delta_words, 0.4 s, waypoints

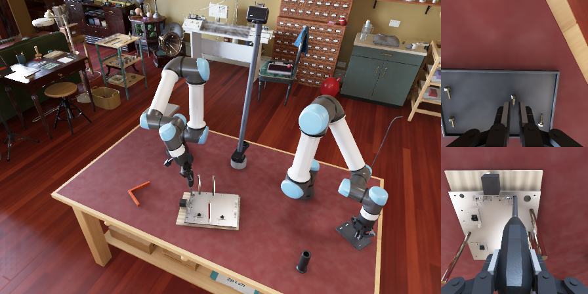R -139 1042 1120, 34 94 -4, 10 0 100, 32. L 704 1216 893, 0 100 0, 53 -1 -85, 10. Camera 1252, 1 61 79, 100 -2 0

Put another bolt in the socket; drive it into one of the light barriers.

R down 5 away 1 tipaway 0 close 10 L left 1 down 7 ccw 1 open 3
